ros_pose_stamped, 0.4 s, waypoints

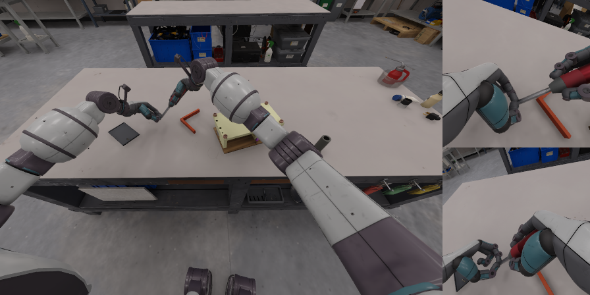R 792 332 141, -40 62 -67, 91 22 -34, 21, tips 19 35 153, 33 77 155, 9 77 154. L 744 404 59, 5 -71 -70, -85 -40 34, 0, tips 24 -51 133, 28 -66 136, 9 -55 83. Base. Head 8 54. Camera 216 10 599, 58 8 -81, 14 -99 0
right_pose: {position: {x: 0.7917, y: 0.3319, z: 0.1412}, orientation: {x: -0.617, y: -0.675, z: -0.103, w: 0.391}}
right_gripper: {position: 0.0215}
right_thumb: {thumb_x: 0.0195, thumb_y: 0.0354, thumb_z: 0.1529}
right_index: {index_x: 0.0331, index_y: 0.0773, index_z: 0.1546}
right_middle: {middle_x: 0.0088, middle_y: 0.0773, middle_z: 0.1537}
left_pose: {position: {x: 0.7438, y: 0.4044, z: 0.0586}, orientation: {x: 0.811, y: -0.441, z: 0.207, w: 0.324}}
left_gripper: {position: 0.0000}
left_thumb: {thumb_x: 0.0235, thumb_y: -0.0506, thumb_z: 0.1330}
left_index: {index_x: 0.0277, index_y: -0.0662, index_z: 0.1358}
left_middle: {middle_x: 0.0090, middle_y: -0.0548, middle_z: 0.0832}
base: {forward: 0.0000, left: 0.0000, turn_left: 0.000}
head: {pan: 0.140, tilt: 0.942}

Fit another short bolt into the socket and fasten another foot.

right_pose: {position: {x: 0.7895, y: 0.3341, z: 0.1396}, orientation: {x: -0.617, y: -0.675, z: -0.102, w: 0.390}}
right_gripper: {position: 0.0065}
right_thumb: {thumb_x: 0.0239, thumb_y: 0.0615, thumb_z: 0.1449}
right_index: {index_x: 0.0314, index_y: 0.0633, index_z: 0.1506}
right_middle: {middle_x: 0.0094, middle_y: 0.0693, middle_z: 0.1508}
left_pose: {position: {x: 0.7443, y: 0.4030, z: 0.0609}, orientation: {x: 0.811, y: -0.442, z: 0.208, w: 0.323}}
left_gripper: {position: 0.0003}
left_thumb: {thumb_x: 0.0255, thumb_y: -0.0546, thumb_z: 0.1310}
left_index: {index_x: 0.0287, index_y: -0.0612, index_z: 0.1328}
left_middle: {middle_x: 0.0090, middle_y: -0.0548, middle_z: 0.0834}
base: {forward: 0.0001, left: 0.0000, turn_left: 0.000}
head: {pan: 0.138, tilt: 0.942}
